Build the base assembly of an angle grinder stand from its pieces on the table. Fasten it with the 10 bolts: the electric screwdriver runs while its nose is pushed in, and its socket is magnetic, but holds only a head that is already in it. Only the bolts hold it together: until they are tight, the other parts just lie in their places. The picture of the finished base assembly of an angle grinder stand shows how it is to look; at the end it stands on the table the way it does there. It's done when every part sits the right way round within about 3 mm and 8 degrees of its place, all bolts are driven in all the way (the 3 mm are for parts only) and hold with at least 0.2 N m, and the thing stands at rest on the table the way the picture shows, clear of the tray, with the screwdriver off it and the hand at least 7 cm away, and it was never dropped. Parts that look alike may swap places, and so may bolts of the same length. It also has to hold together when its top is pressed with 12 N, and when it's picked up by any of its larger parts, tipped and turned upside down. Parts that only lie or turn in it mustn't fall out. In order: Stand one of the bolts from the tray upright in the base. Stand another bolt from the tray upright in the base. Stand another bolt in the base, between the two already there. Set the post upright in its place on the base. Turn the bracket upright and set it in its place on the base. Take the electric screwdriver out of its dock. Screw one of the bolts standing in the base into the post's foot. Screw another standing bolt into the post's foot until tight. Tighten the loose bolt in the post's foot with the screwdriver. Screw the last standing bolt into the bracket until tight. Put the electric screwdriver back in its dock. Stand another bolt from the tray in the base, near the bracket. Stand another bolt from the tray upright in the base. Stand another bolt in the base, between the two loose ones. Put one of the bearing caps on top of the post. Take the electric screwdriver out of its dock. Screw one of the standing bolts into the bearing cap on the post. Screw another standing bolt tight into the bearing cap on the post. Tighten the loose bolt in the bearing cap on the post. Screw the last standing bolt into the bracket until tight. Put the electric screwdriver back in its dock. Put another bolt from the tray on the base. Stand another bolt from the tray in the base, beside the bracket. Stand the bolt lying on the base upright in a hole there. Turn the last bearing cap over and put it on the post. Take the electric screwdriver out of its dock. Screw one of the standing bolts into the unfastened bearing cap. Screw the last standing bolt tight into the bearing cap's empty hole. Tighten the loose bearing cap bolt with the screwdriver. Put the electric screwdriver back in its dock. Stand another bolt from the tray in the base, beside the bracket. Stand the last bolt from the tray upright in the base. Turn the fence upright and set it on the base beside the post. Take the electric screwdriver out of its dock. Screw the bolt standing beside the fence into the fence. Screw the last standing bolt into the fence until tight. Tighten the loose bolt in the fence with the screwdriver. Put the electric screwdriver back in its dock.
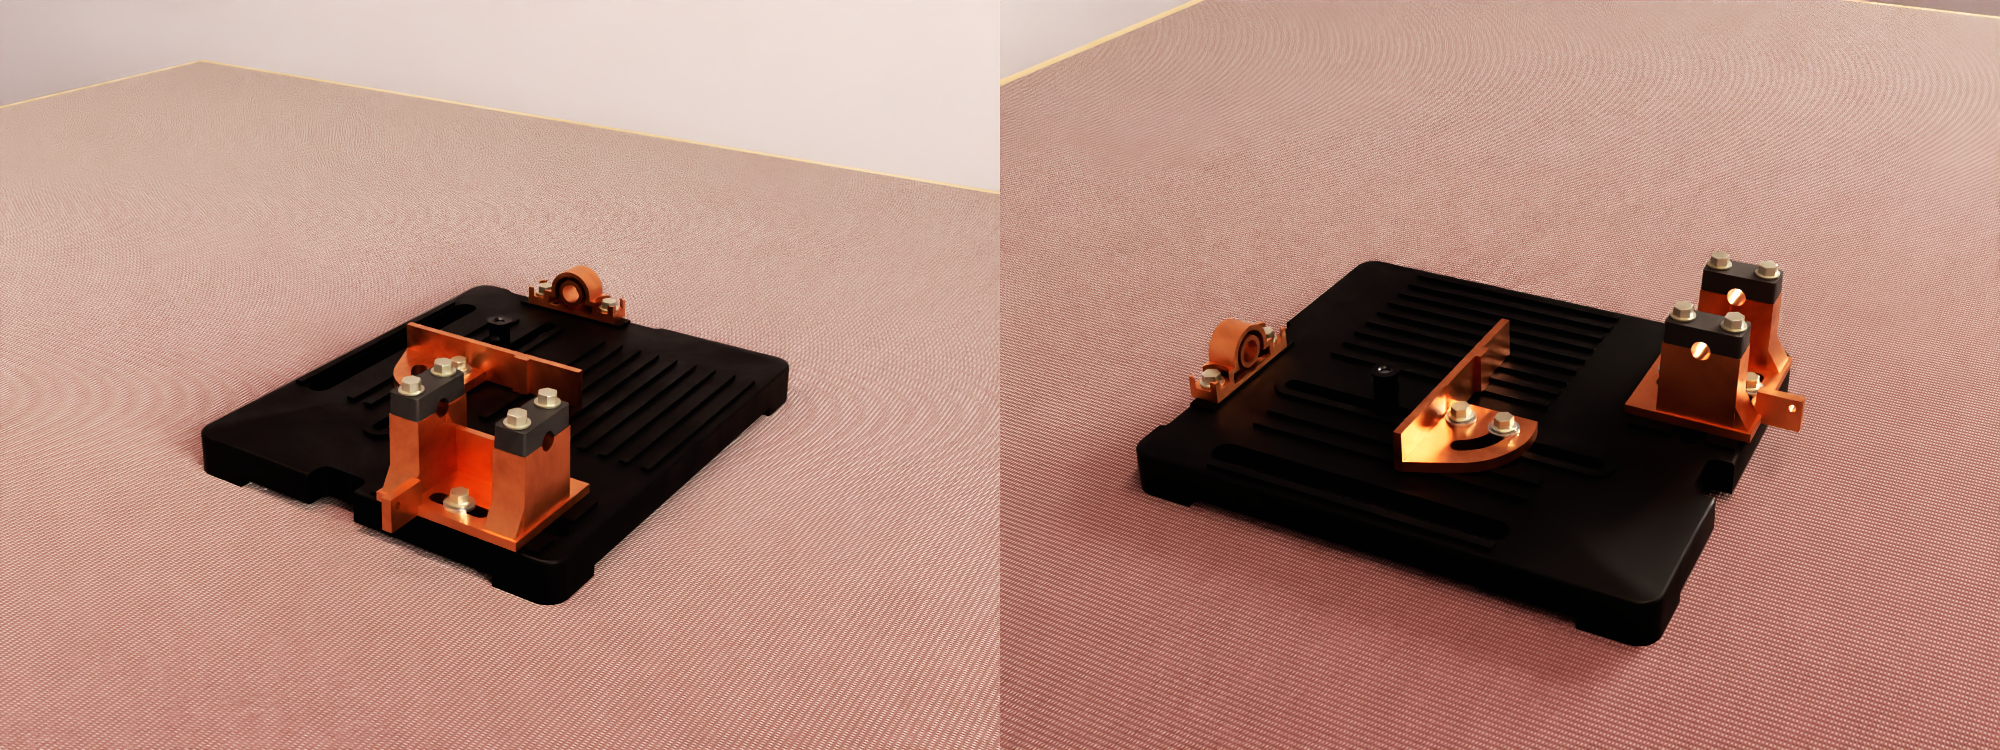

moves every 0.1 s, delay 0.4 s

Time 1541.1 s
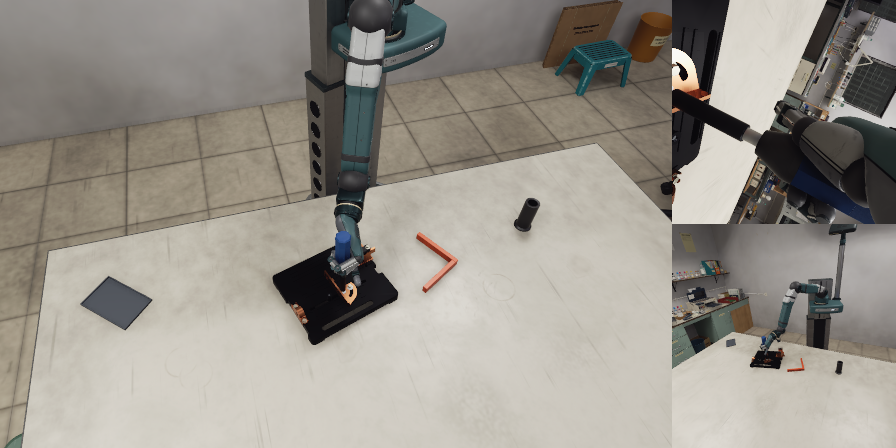C549 R494722406430538440565500424000t565596579i521534582m506529569e518621501

R501502500
R500502500i501500489
hold
Ri501500489
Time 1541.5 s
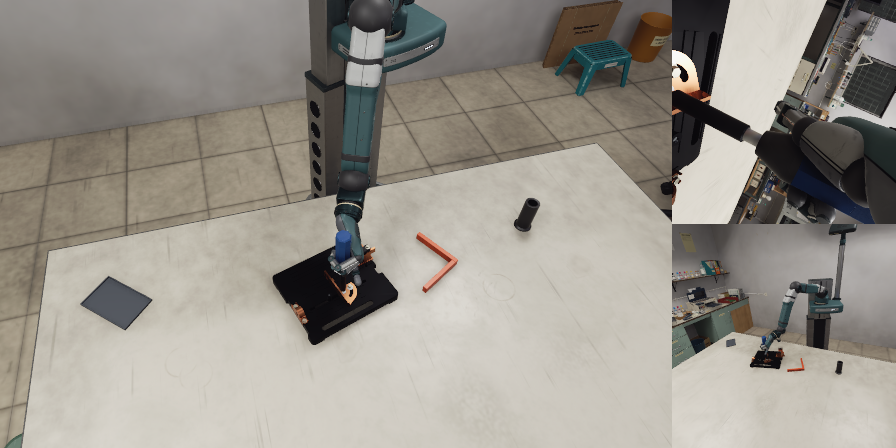C549 R494722406430539440565500424000t565596579i521534582m506529569e518621501

hold
hold
hold
hold
hold
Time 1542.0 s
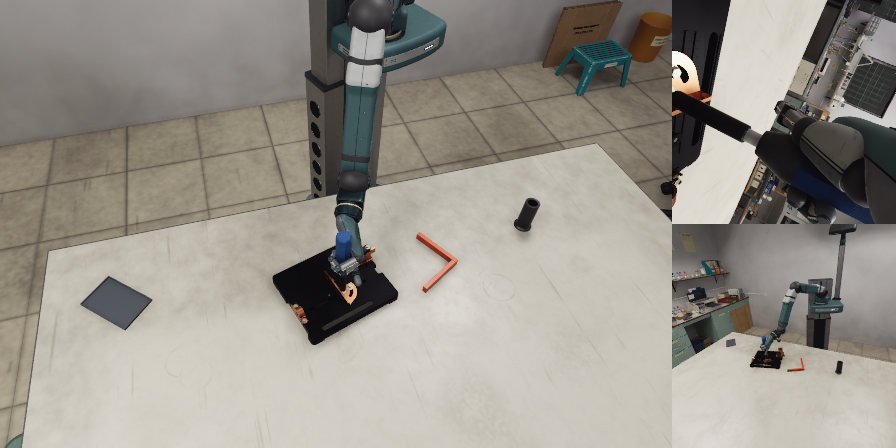C549 R494722406430539440565500424000t565596579i521533582m506529568e518621501

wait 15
R500499501
R500498501
R500498500
R500498500
hold
hold
hold
